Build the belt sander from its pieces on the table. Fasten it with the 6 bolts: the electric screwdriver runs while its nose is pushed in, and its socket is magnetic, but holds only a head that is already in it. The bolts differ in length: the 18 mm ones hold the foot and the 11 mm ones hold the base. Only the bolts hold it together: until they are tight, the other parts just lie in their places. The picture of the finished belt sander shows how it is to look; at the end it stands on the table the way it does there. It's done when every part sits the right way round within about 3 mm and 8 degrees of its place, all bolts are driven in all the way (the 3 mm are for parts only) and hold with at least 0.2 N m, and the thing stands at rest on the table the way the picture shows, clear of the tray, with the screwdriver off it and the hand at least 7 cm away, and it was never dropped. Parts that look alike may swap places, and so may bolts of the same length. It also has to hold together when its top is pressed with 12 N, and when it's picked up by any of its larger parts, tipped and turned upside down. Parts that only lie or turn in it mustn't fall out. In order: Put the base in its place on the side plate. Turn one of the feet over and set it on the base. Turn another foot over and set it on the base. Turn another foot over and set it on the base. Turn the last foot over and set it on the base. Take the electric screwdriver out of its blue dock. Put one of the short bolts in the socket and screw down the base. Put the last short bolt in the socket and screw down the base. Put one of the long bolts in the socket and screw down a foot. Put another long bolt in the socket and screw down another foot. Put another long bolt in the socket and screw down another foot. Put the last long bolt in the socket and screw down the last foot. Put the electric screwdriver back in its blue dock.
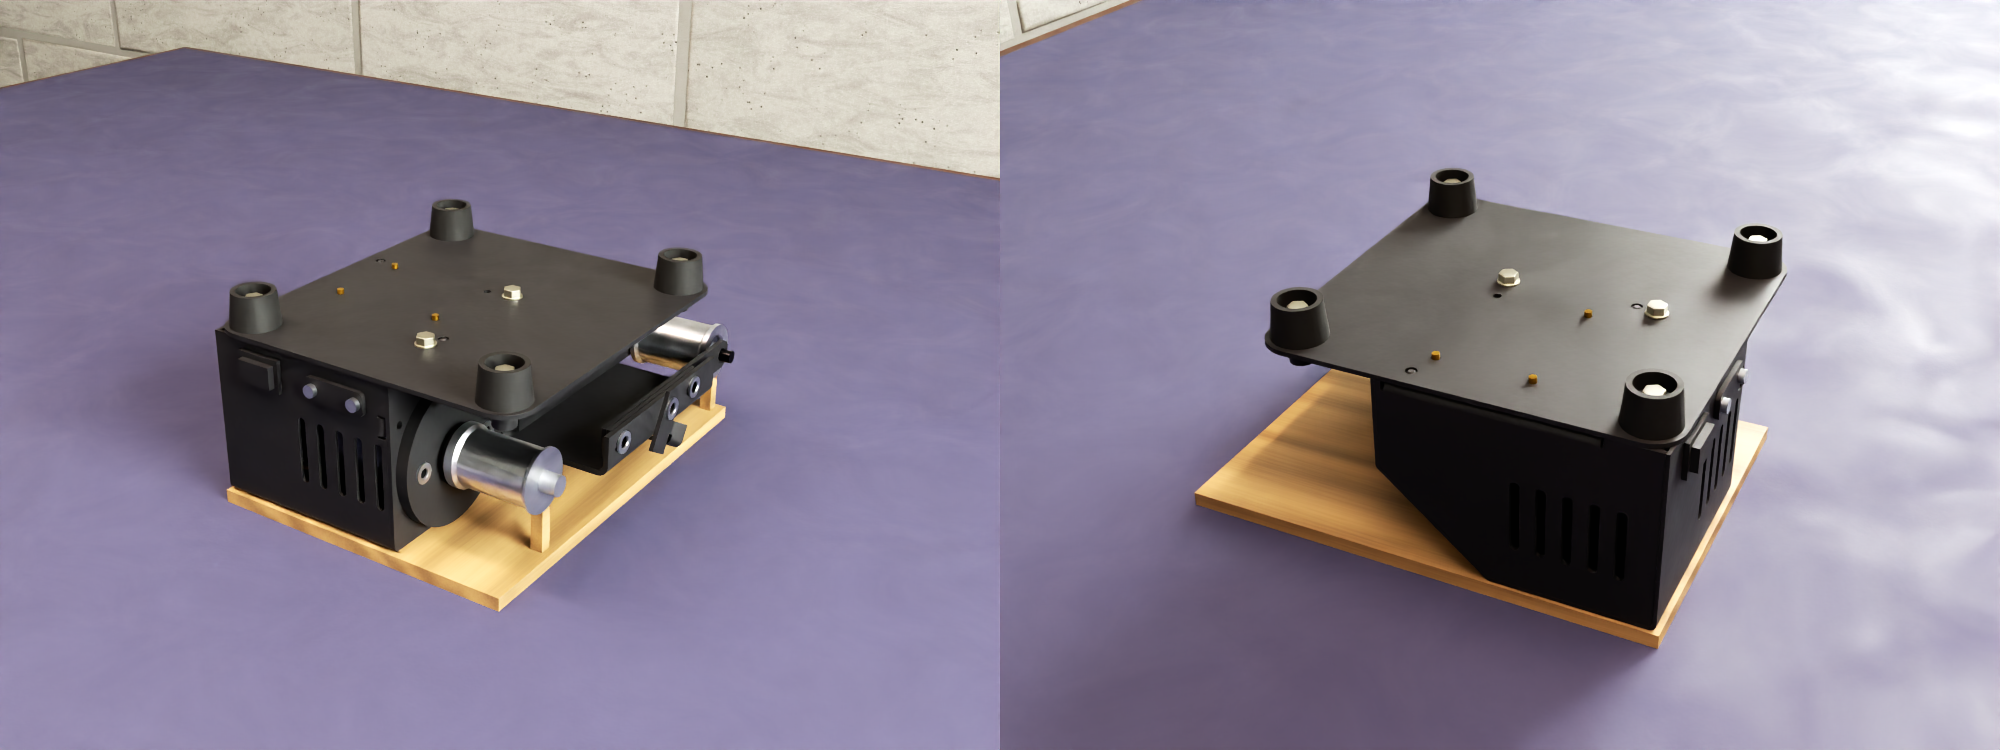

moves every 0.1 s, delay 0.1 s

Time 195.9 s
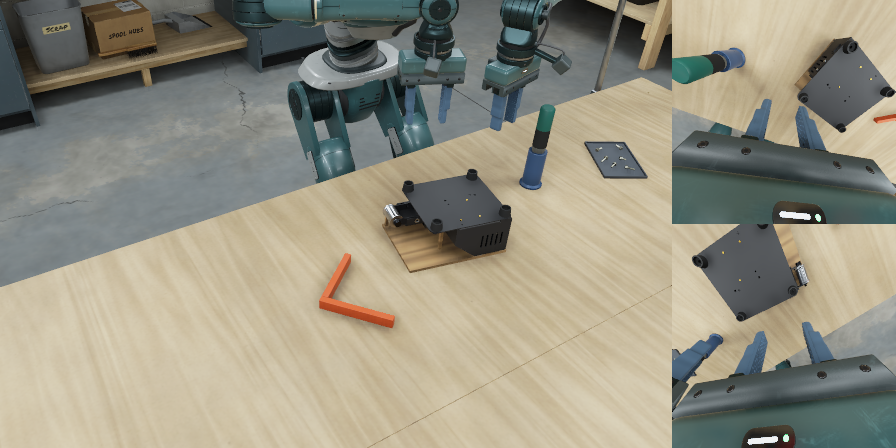C539 R545642508500600499401500490051e471589514 L582646515501600500422501438036e617595581

R546497519500497500500e544492501 L538474516500521500500
R546499519500496500506 L540481517501521500500
R546500519500496499500 L543490519501521500500
R546501518500497499500 L546496520500521500500e528499526
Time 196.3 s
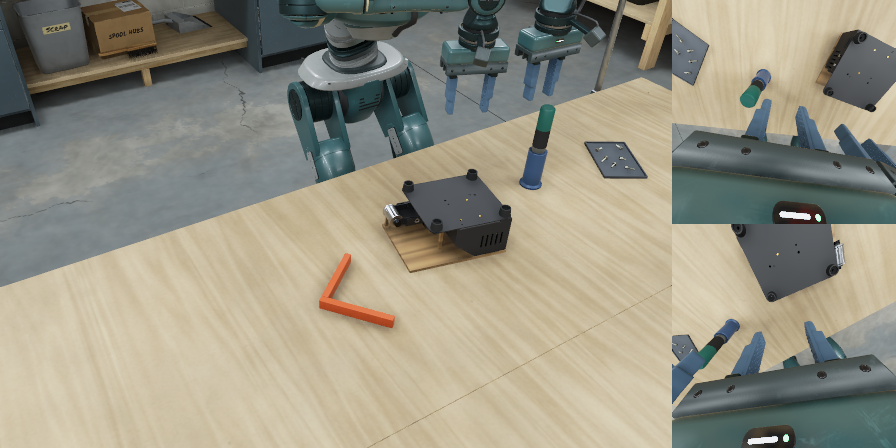C539 R566641517500600499401500485057e491587515 L599637522501600500406501466036e629592590

R547500519500497500500 L547500520500520500500
R547499520500496500500 L547501520500521500500
R547498520499496499500 L546503520500521500500
R545499519499497499500 L543506519500521499497
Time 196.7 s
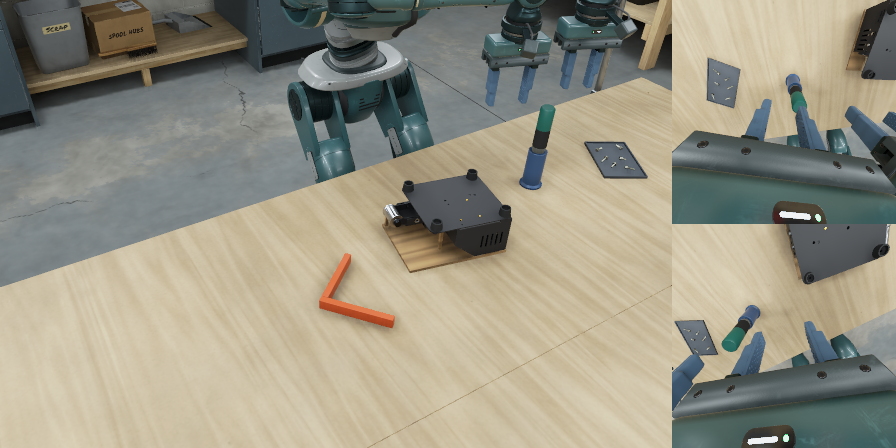C539 R586641525500600499402500480057e511588521 L620638531501600499400501496036e640594602

R543502518500497499500 L540513519501521499500e516506523
R538504515500497500500 L536521517501521500497
R530505512500498500500 L531529514500521500500
R522505509500498499500 L527536512500521500497
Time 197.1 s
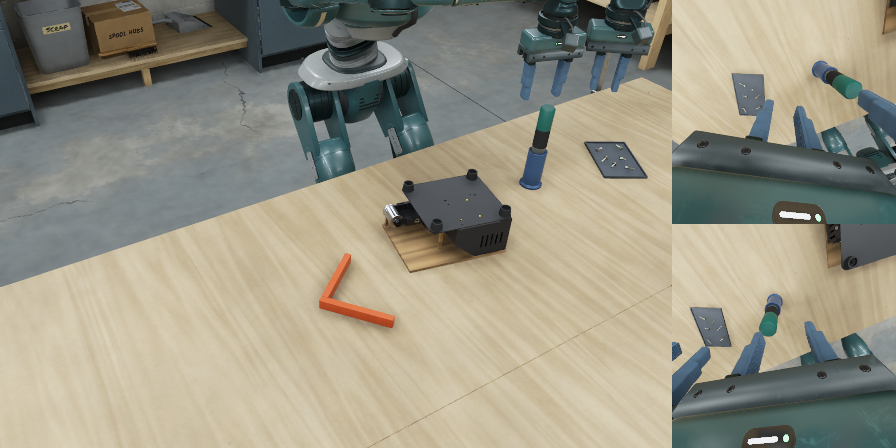C539 R602642532499600500403499476057e528590531 L636646538501600500404501528030e647599612

R513504505 L523541510500521500500
R507504502 L522545509500521499496
L521546508500521499500e505517509
L520545508500520500493
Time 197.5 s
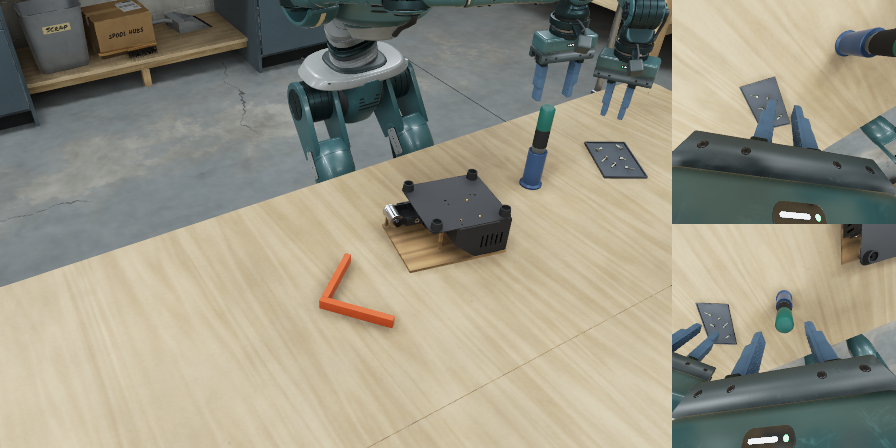C539 R606644533500600499403500475057e531592533 L646665542501600500418501557023e650607617

L519543509500519500500
L517541509500517500500
L514535507499514500500
L510527505499510500500
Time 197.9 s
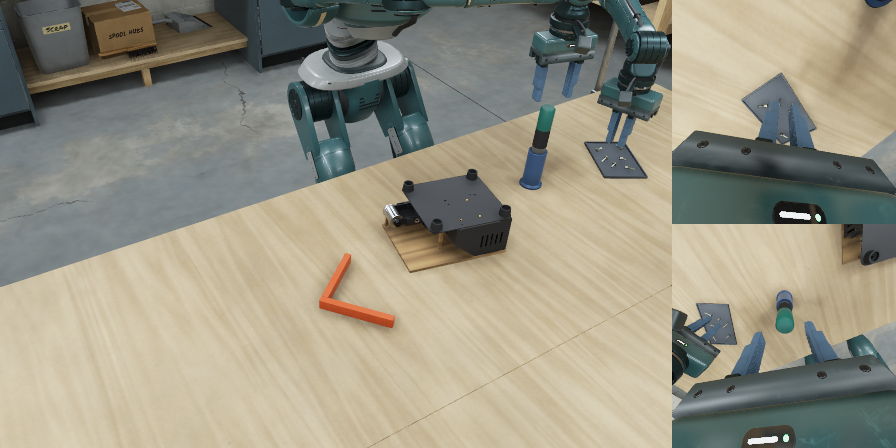C539 R606644533501600499403500475057e531592533 L653683546500600499435501576016e650615619

L507518503500506499500
L504511502500503499500
hold
hold
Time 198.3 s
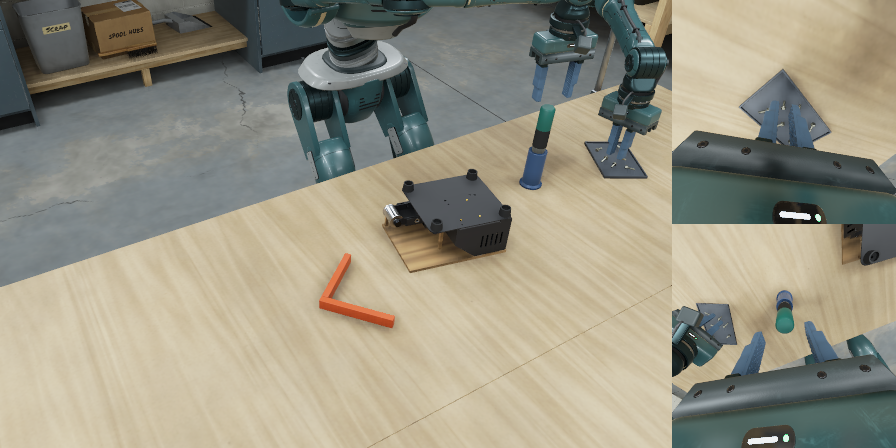C539 R606644533501600499403500475057e531592533 L655689547501600499440501580016e650617620

hold
hold
L500500500
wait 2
R500501500
R500505501
R500511501500500500494
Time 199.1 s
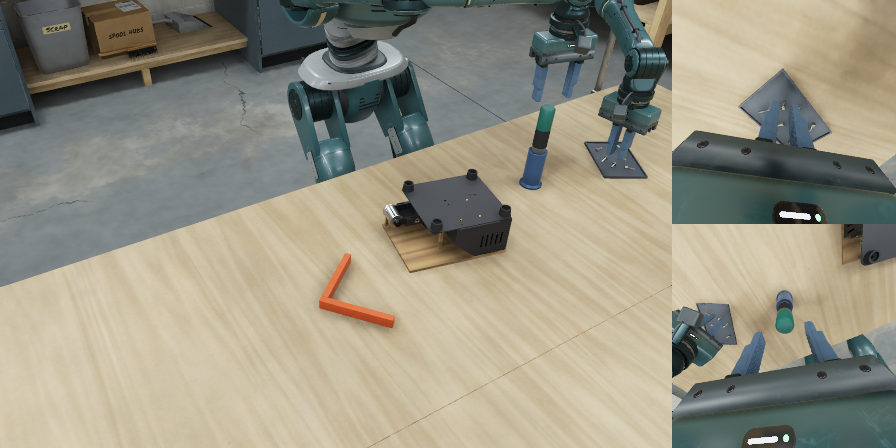C539 R606645533501600499403500475057e531592533 L655688547501600499439501579016e650617620

R500517500
R500523500
R500530499
R499532498
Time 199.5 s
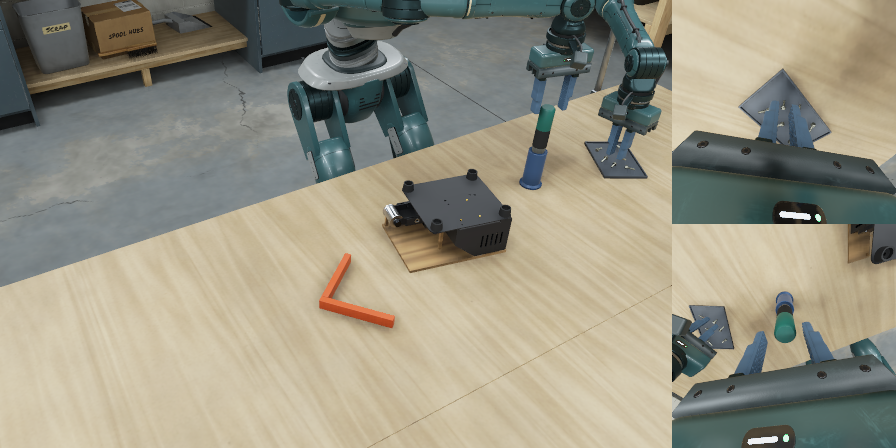C539 R606654533501600499403500475051e531597532 L655688547501600499439501579016e650617620

R499530499
R500525500
R501519501
R501513500
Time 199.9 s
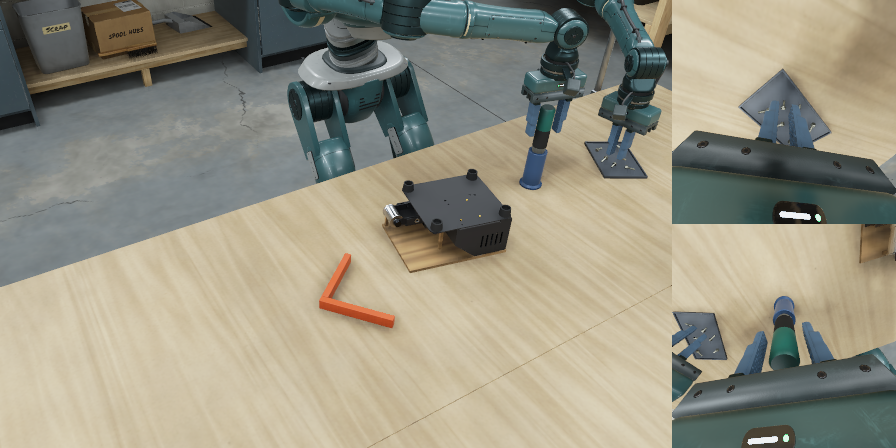C539 R606665533501600500403500475051e532603532 L655688547501600499439501579016e650617620

R500508500
R500505500
hold
hold
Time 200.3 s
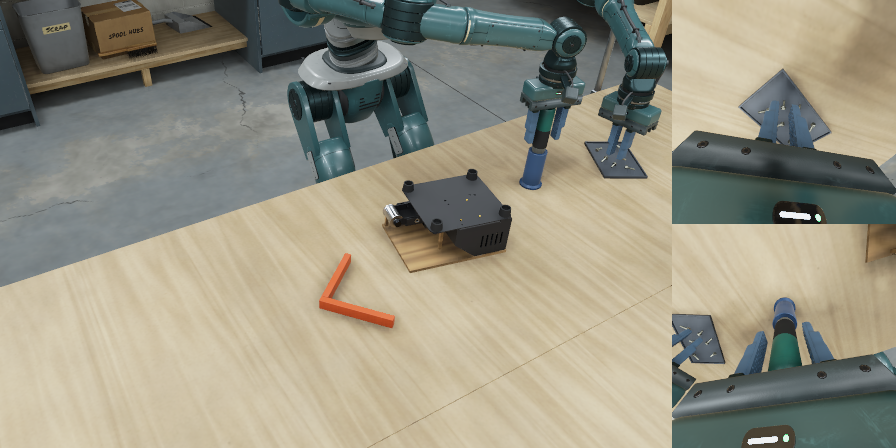C539 R606668533501600499403500475051e532604532 L655688547501600499439501579016e650617620

R500500501500500500460
R500500501500500500460
R500500500500500500460
R500500500500500500462
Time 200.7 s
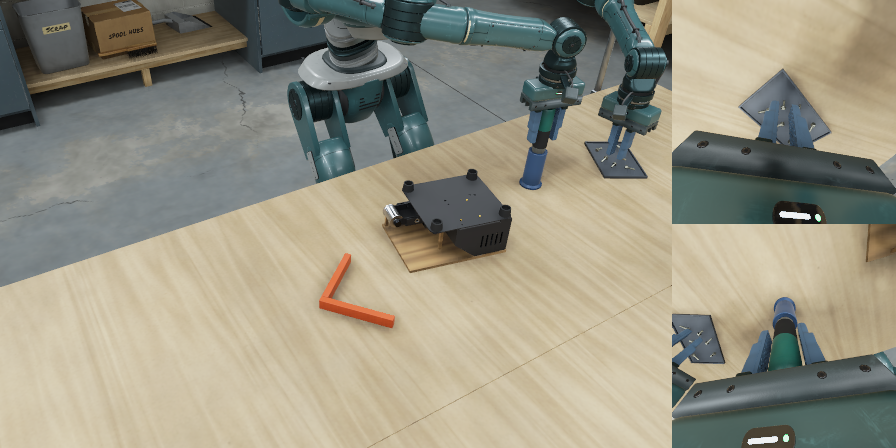C539 R606668533500600499403500475031e532604532 L655688547501600499439501579016e650617620

R501500500
hold
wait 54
R501498500 L500501500
R501494500 L500503500500499500500
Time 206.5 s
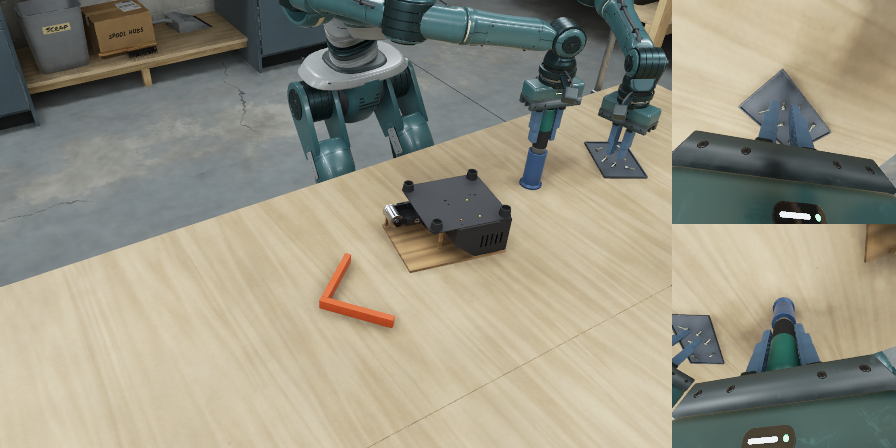C539 R606668533500600499403500475031e532604532 L655689547501600499439501579016e650617620

R501486500 L500506500500497500503
R500476499 L500508500500496500500
R499469499 L499510500500496500494
R500464500 L499512500500496500500e499502497
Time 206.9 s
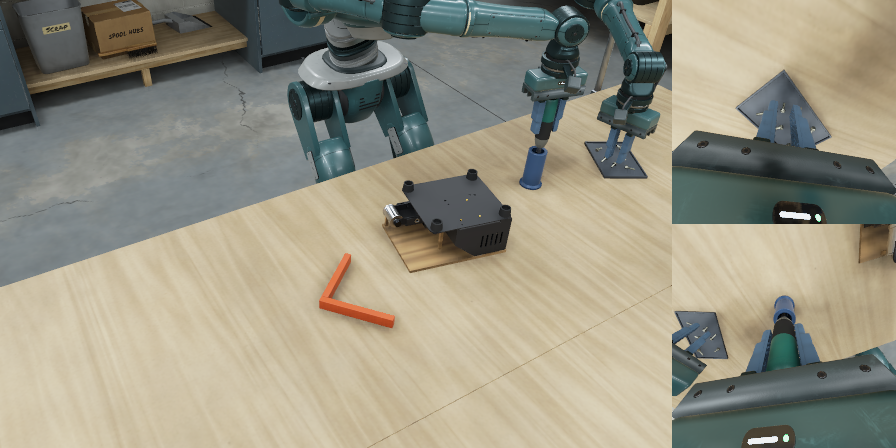C539 R606659533501600499403501475031e531599532 L655692547501600499435501576017e650619619

R499462501e499478504 L499511500
R499461500 L500508500
R496464498 L500506500
R489470494 L500504500
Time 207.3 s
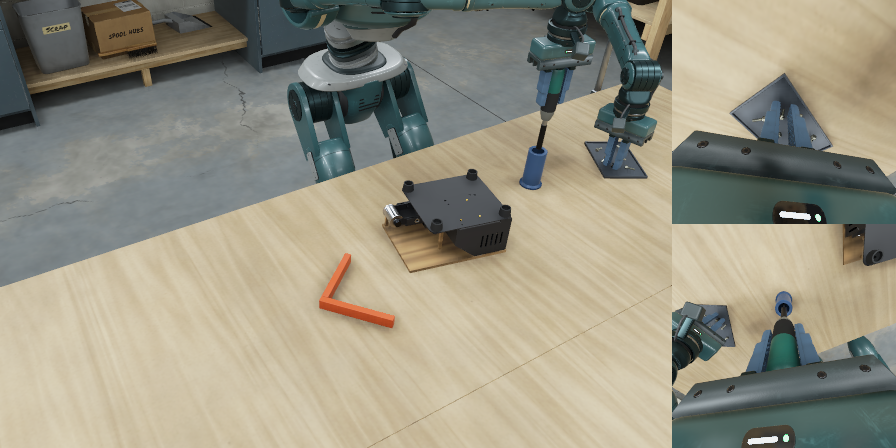C539 R605643533501600499403500475031e530591533 L655696547501600499434501575013e650620618

R479478488 L499503500500499500487
R470487482 L500501500
R463493477
R458497474
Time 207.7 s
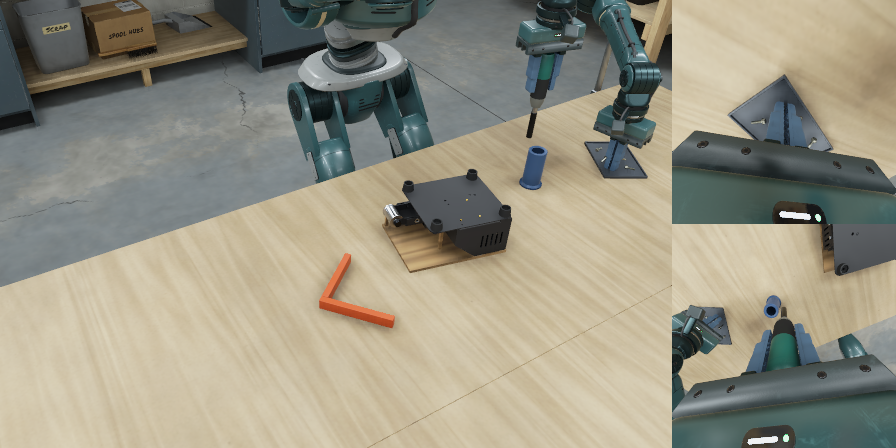C539 R593636526501600499403501475031e518587525 L655697547501600499433501574003e649621618

R455498473
R453500473
R455501474e457498485
R462501477
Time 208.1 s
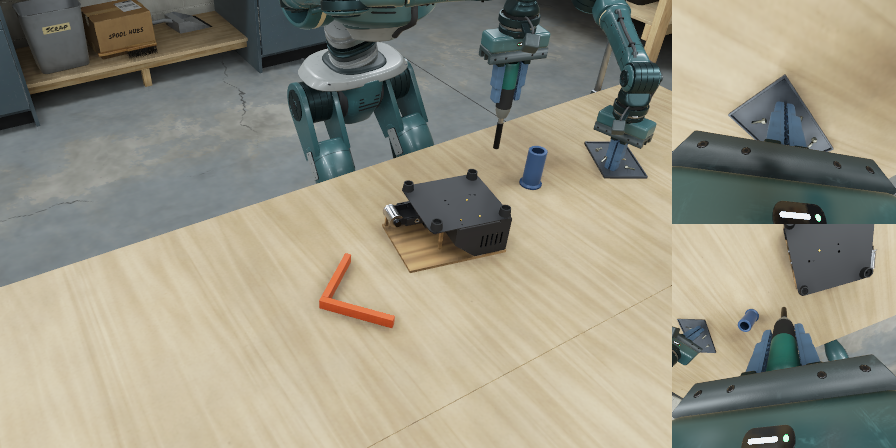C539 R573637514501600499403501475031e498586517 L655696547501600499433501574003e649620618

R471500483
R480500489
R488499493
R495499497
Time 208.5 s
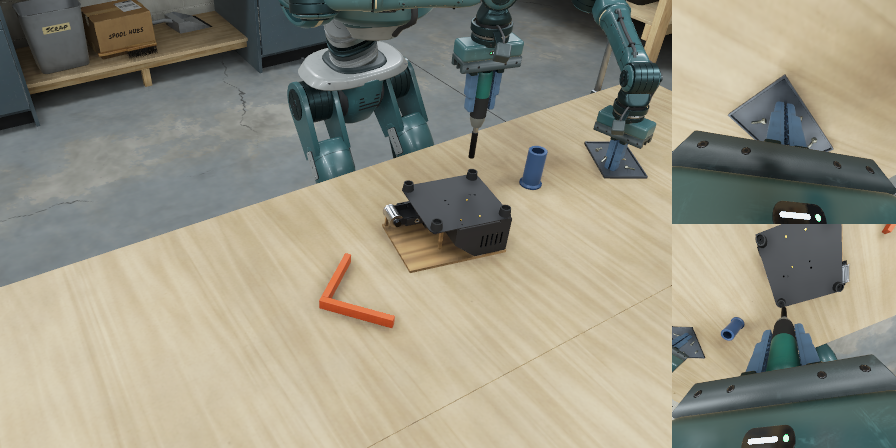C539 R564637509501600500403501475031e489587515 L655697547501600499433501574003e649620618

hold
hold
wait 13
R501499501500500499500 L500497500
R502498503500500498500 L499494500
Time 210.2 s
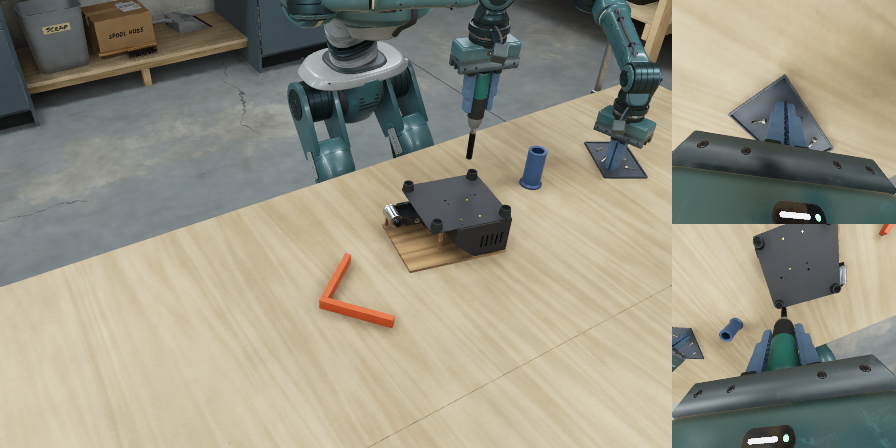C539 R564637508501600499403500475031e489587515 L655697547501600499433501574003e649620618

R504497507500500497500 L498491500500497501500
R507496510501500495500 L495489500500493503500
R509495513501500493500 L491485499501486505500
R510495515501500492500 L487483498501479506500
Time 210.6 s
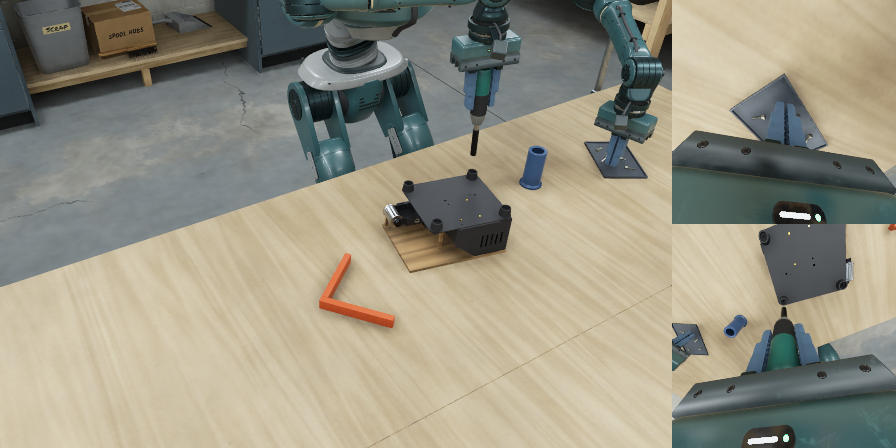C539 R566636512507600500403507475031e487587515 L653692547498600499428499569003e650618619

R512495516501500491500 L482483497502472508500
R513494516501500490500 L479485496503467510500
R512494515501500491500 L477486495504464511500e500497498
R511494516501500491500 L476486496506462511500
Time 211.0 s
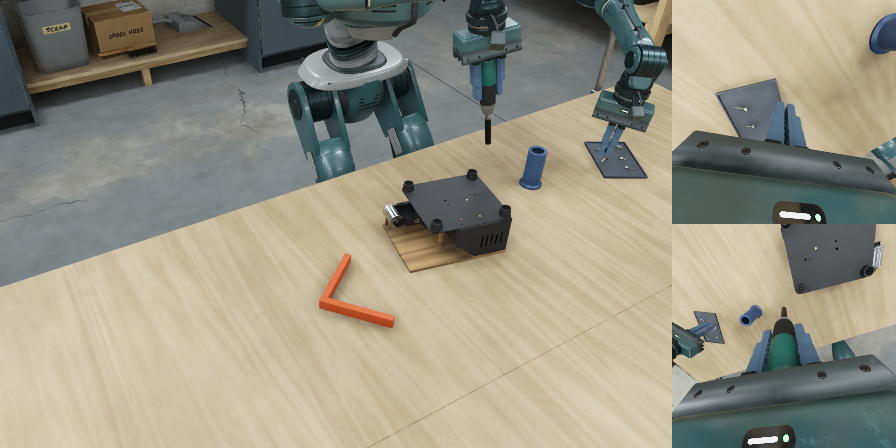C539 R571634518520598501405520475031e485588514 L645685545486599499406487531003e650617619

R512494517501500491500 L476484496508462512500
R512494517501500490500 L475484496509462512500
R512494516501500490500e496499500 L475485496511463512500e500497499
R512494515501500491500 L475485496512463512500
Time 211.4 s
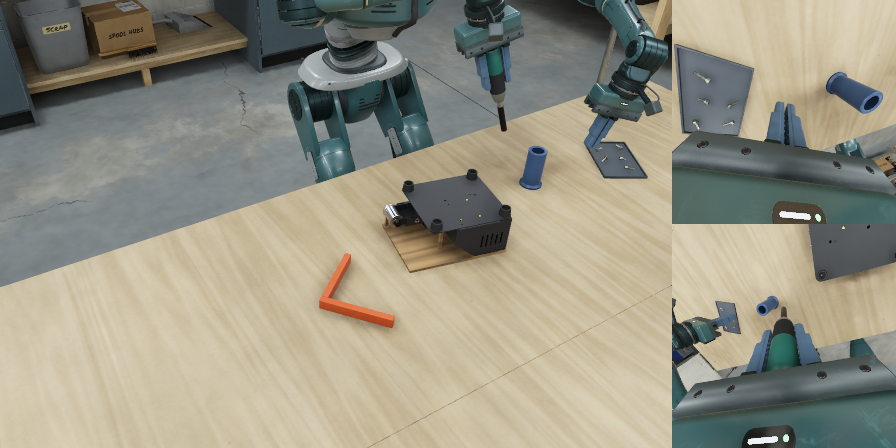C539 R576631526534594502409534475031e484588514 L634678543470595498408470473003e650617619

R512493515501500491500 L476485496514464513500
R512494516501500490500 L476485496515465513500
R511494515501500490500 L475484496517465513500
R511495515501500491500 L475484496518466513500e500495498
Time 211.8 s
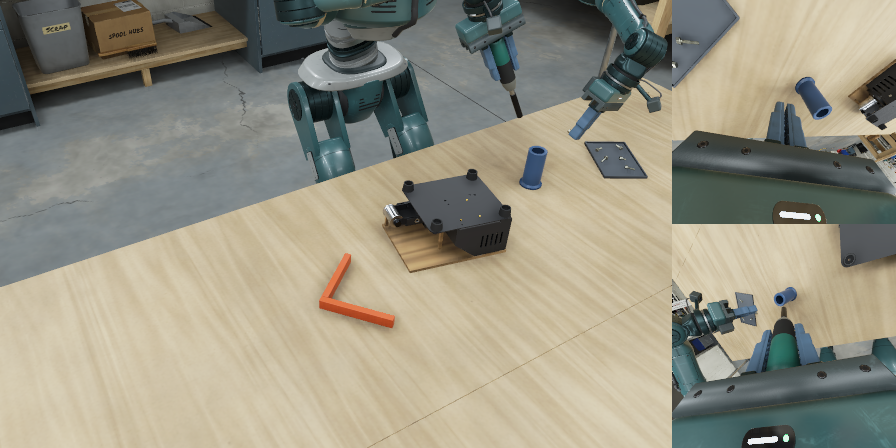C539 R581629532547588503415546476031e483589514 L623672541453588497443468425003e650616618

R511497513501500493500 L477485497519468512500
R510499511501499494500 L479485497520470512500
R509502508500500495500 L481487497517475511500
R508505506500500497500 L485490497514480509500
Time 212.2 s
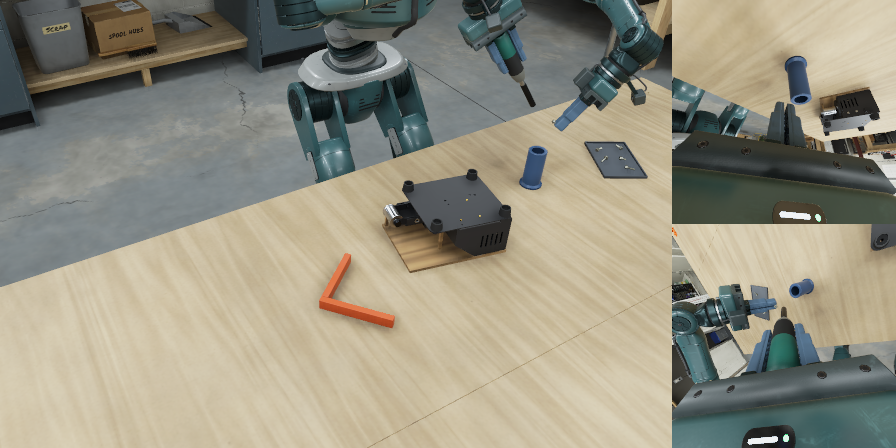C539 R586628537556583504420555476031e484591514 L614665540440580497488487402003e650615617

R507506504 L490494498510486506500
R506506501 L494496499507491503500
R504504500 L496497500503496502500
R502502500500500499500 L499499500
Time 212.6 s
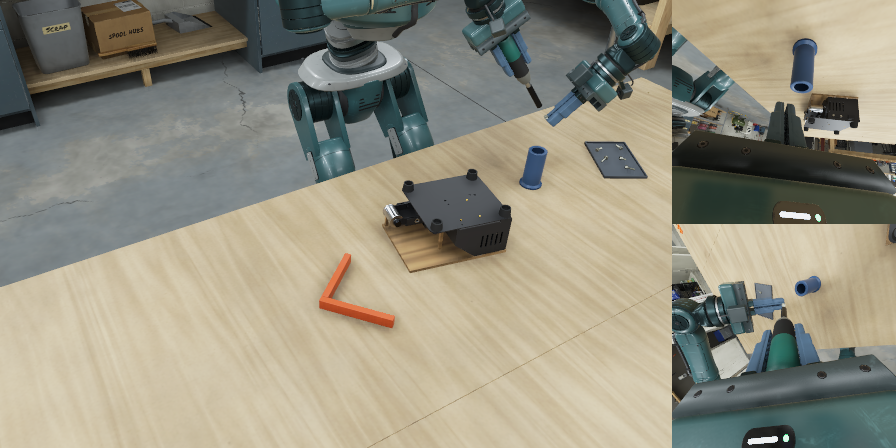C539 R589631539557582505421556476031e487592514 L610662539435575496508501400003e650615617

hold
hold
hold
hold
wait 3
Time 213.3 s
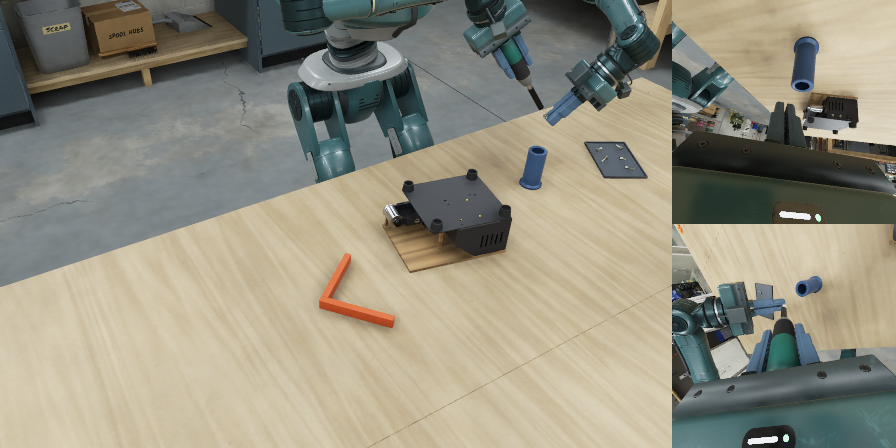C539 R589632539558582505421557476031e486592513 L610662539434575495507500400003e650615617

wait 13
R500501500
R501506500500500498500
R502509500500500496500
R503509500501500496500
R503507501501500497500
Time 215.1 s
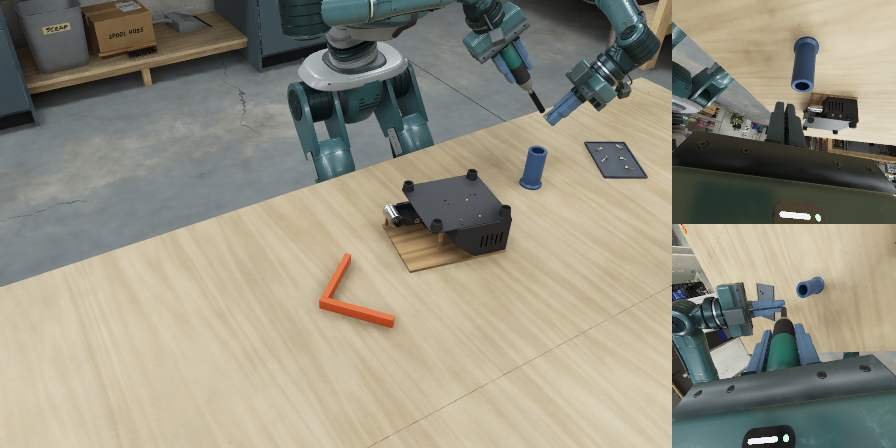C539 R590635539561579505424560477031e486595513 L609662539434575495507500400003e650615617

R503504501 L500499500
R502502501
R500501501
R499502501
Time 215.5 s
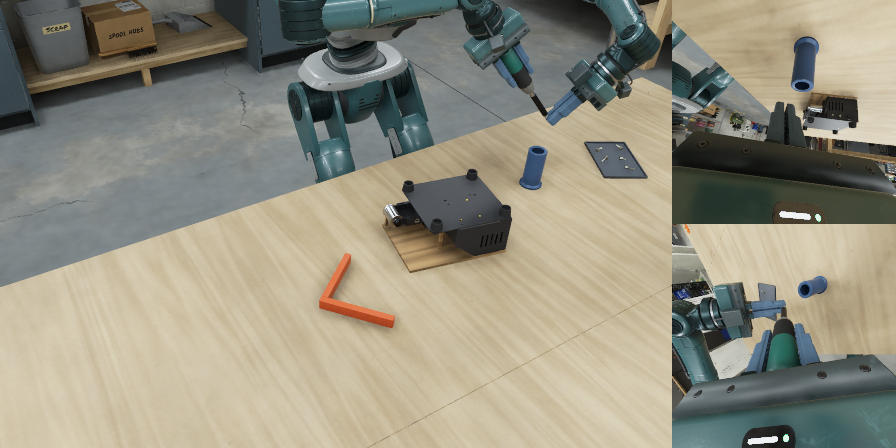C539 R591636539562578505424561477031e486596513 L610662539434575495508500400003e650615617

R499502499
R500502498 L499499500500500500500
R502501498 L499499500
R503500499
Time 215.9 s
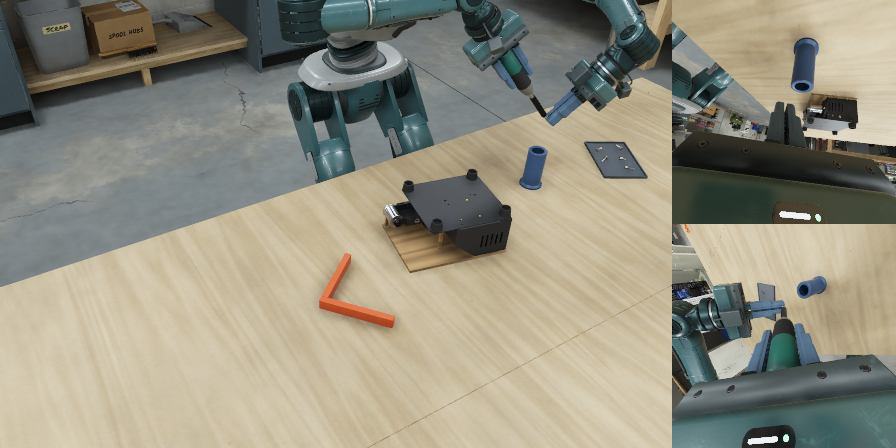C539 R591637538562578505424561477031e486596513 L610663539435576495508501400003e650615617

R503500501
R502501502
R501502501
R501503501
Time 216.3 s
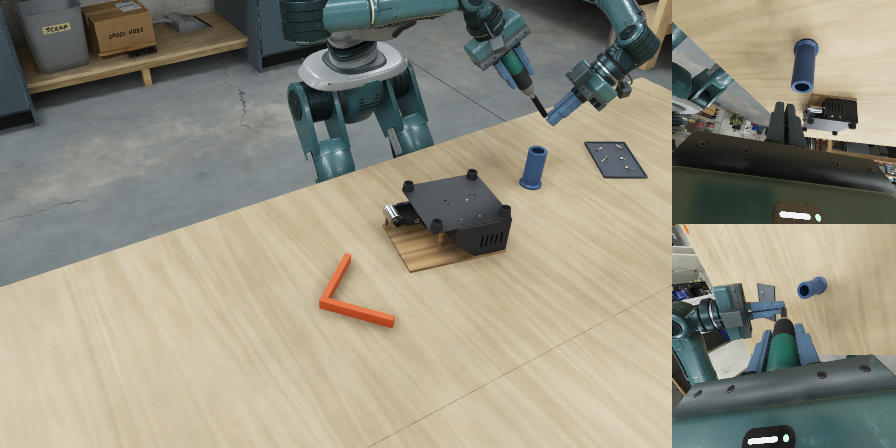C539 R591637539562579505424561477031e486596513 L610663539435576495508501400003e650615617

R501503500
R502504500
R503504500
R504504501
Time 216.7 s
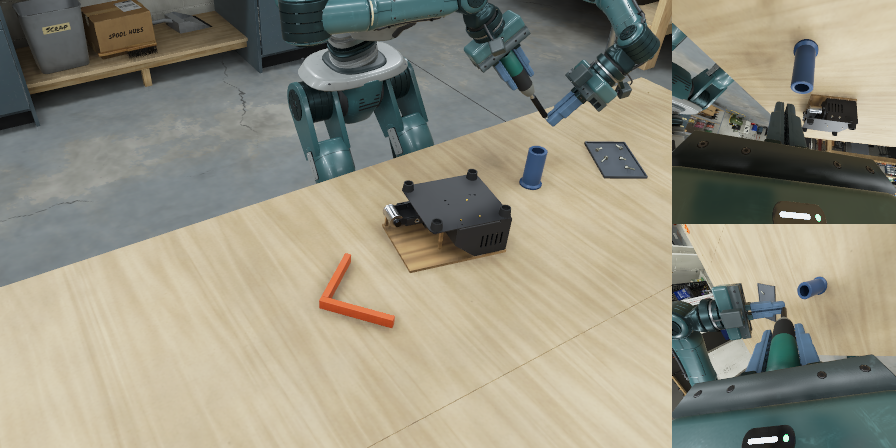C539 R591638538562578505425561477031e486597513 L610663539435576495508501400003e650615617

R503504501
R503503501
hold
hold
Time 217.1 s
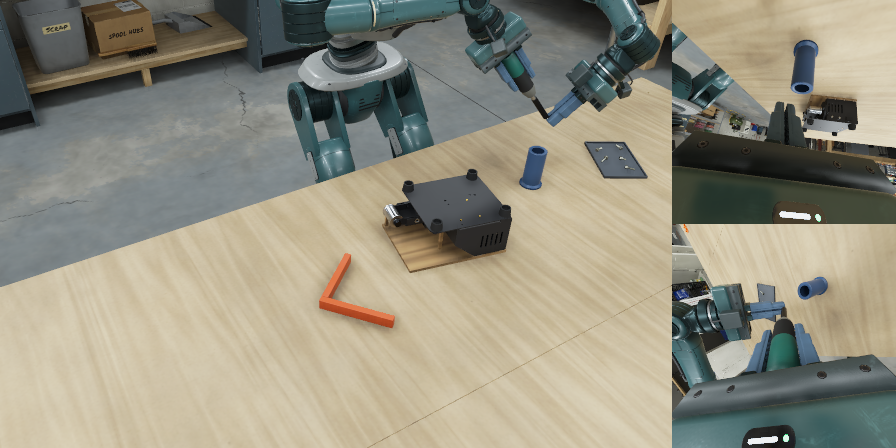C539 R592638539562578505424561477031e487597513 L610663539435576496508501400003e650615617

hold
R500501500
R498499500e498496500
R497497500
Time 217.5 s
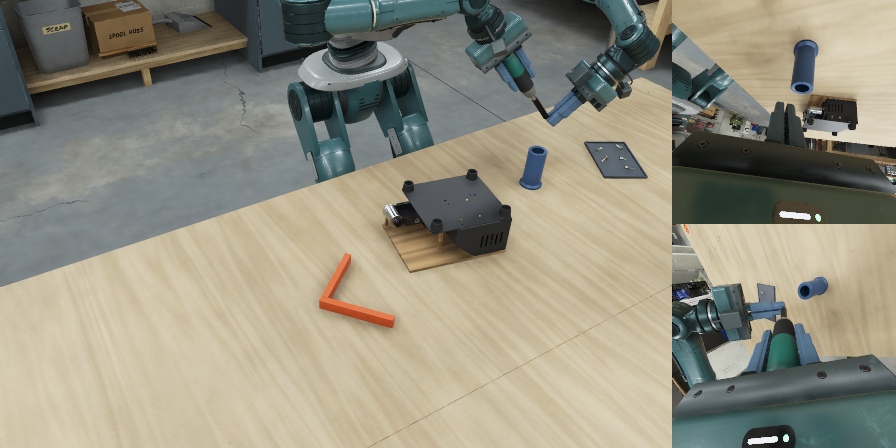C539 R592638539562578505425561477031e487596513 L610663539435576495508501400003e650615617

hold
hold
hold
hold
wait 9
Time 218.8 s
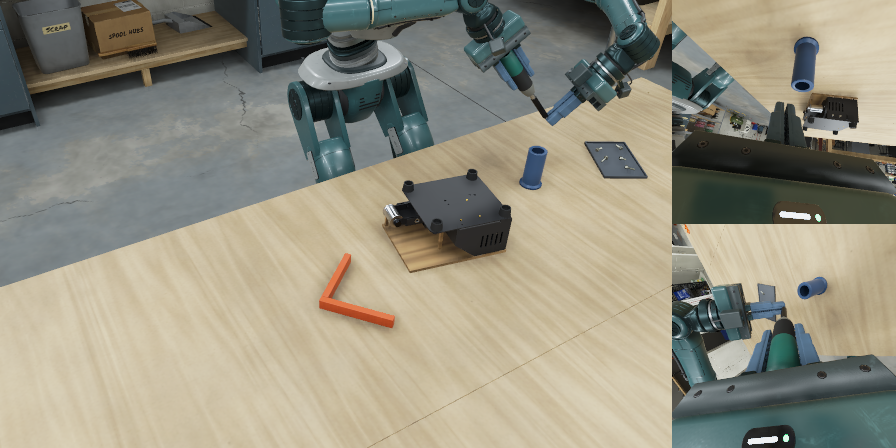C539 R591638539562578505425561477031e486596513 L609662539434575495507500400003e650614617

hold
hold
R500500500500500500500 L500500500500500500514
hold
hold
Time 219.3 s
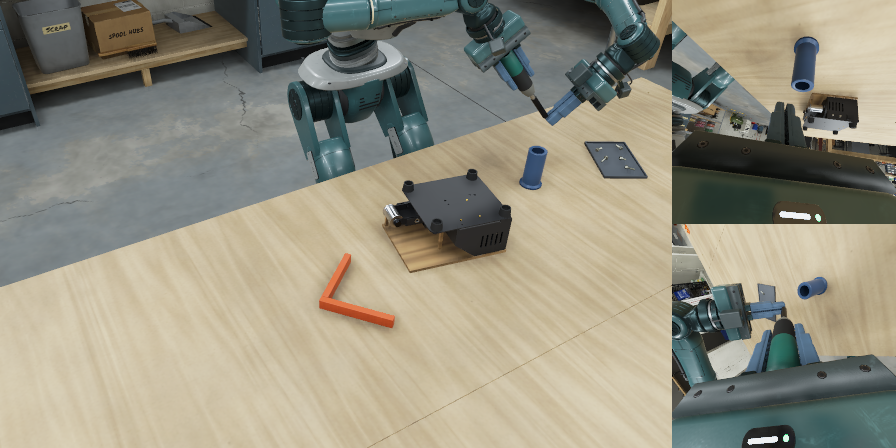C539 R591638539562578505424561477031e486596513 L609662539434575495507500400007e650614617

hold
R499498500
R498497500 L501499500
R497494499 L504499501
